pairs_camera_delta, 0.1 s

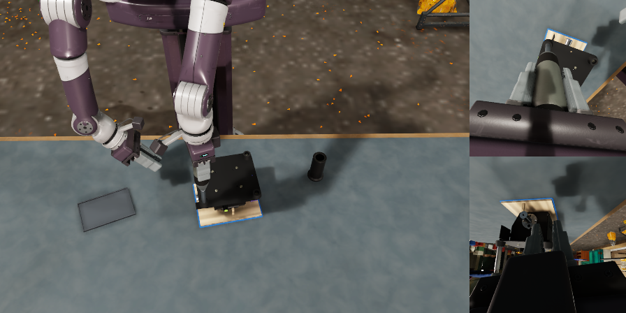R -219 17 1211, 66 49 57, -13 -67 73, 18. L -78 27 1017, 0 61 79, -32 -75 58, 35. Base. Camera 1101, -1 -59 -81

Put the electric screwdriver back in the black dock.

R: position x=+0 y=+0 z=+0 | L: position x=+0 y=-1 z=-1 rotation rx=-0.3 ry=+0.0 rz=+0.0 grip=-9 | base forward=+0 left=+0 turn_left=+0.0
